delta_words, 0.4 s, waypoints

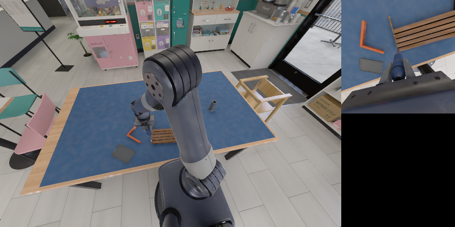R -142 630 349, 0 100 0, 100 0 10, 30. Base. Camera 835, 0 80 60, 100 0 0

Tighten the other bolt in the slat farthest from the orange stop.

R down 2 tipaway 0 close 30 B500500500
